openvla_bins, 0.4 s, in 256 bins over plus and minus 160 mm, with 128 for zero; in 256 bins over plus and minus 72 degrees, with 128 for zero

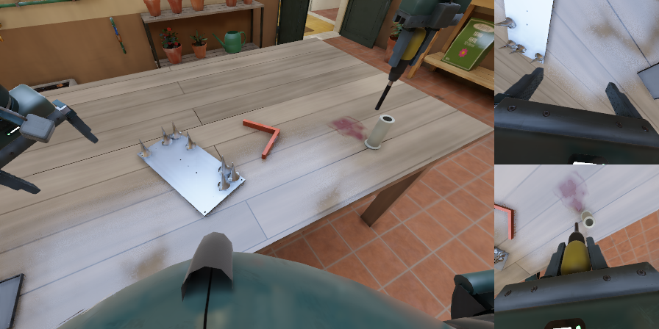R 359 -241 496, 0 65 76, 99 -10 8, 35. L -326 -8 379, -4 45 89, -54 74 -40, 110. Base. Camera 477, 0 -66 -75

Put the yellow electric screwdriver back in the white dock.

155 130 124 128 128 128 2 128 128 128 128 128 128 254 128 128 128
